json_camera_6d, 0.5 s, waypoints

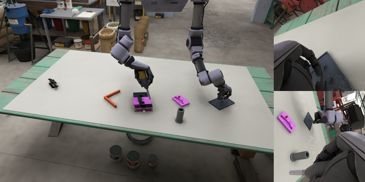R 47 -39 1079, 24 96 11, 94 -26 21, 19, tips 15 29 125, 22 64 126, 5 62 125, -12 55 122, -30 57 109. L 559 54 1295, -2 82 58, -89 25 -37, 1, tips 16 -35 108, 22 -58 110, 5 -43 74, -11 -40 66, -27 -38 59. Base. Camera 827, 1 -82 -58
{"right": {"position": [0.047, -0.039, 1.079], "rotation": [-0.236, -0.055, 0.970, 0.942, -0.260, 0.214], "gripper": 0.019, "thumb": [0.015, 0.029, 0.125], "index": [0.022, 0.064, 0.126], "middle": [0.005, 0.062, 0.125], "ring": [-0.012, 0.055, 0.122], "little": [-0.030, 0.057, 0.109]}, "left": {"position": [0.559, 0.054, 1.295], "rotation": [0.447, 0.524, -0.725, -0.895, 0.246, -0.373], "gripper": 0.001, "thumb": [0.016, -0.035, 0.108], "index": [0.022, -0.058, 0.110], "middle": [0.005, -0.043, 0.074], "ring": [-0.011, -0.040, 0.066], "little": [-0.027, -0.038, 0.059]}, "base": [0.000, 0.000, 0.000]}

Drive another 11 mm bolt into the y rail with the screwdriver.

{"right": {"position": [0.047, -0.040, 1.078], "rotation": [-0.236, -0.055, 0.970, 0.942, -0.259, 0.214], "gripper": 0.004, "thumb": [0.021, 0.068, 0.106], "index": [0.020, 0.035, 0.113], "middle": [0.005, 0.050, 0.119], "ring": [-0.012, 0.055, 0.122], "little": [-0.030, 0.057, 0.109]}, "left": {"position": [0.552, 0.057, 1.291], "rotation": [0.208, 0.566, -0.797, -0.978, 0.107, -0.179], "gripper": 0.001, "thumb": [0.015, -0.035, 0.108], "index": [0.022, -0.058, 0.110], "middle": [0.005, -0.044, 0.074], "ring": [-0.011, -0.040, 0.066], "little": [-0.027, -0.038, 0.059]}, "base": [0.000, 0.000, 0.000]}
